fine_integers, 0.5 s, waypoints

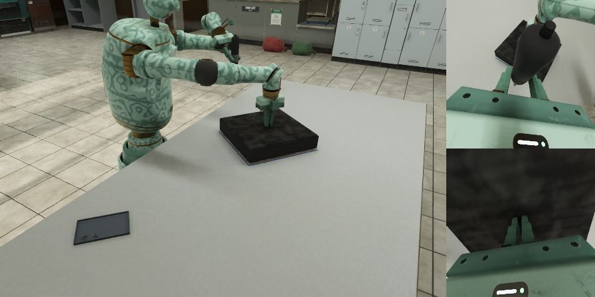R 631 -208 843, 0 0 -100, 89 45 0, 7. L 472 11 1060, 56 -48 -67, -65 -76 0, 35. Base. Camera 539 -1416 1407, -7 86 -50, 100 8 0
63146,-20758,84270,-16386,-26769,-7,723,47191,1088,105965,24788,-9070,10992,3478,0,0,0

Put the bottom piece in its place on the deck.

63198,-20663,84198,-16384,-26761,5,2423,47212,1101,106033,24775,-9064,11009,2578,-3,-5,0
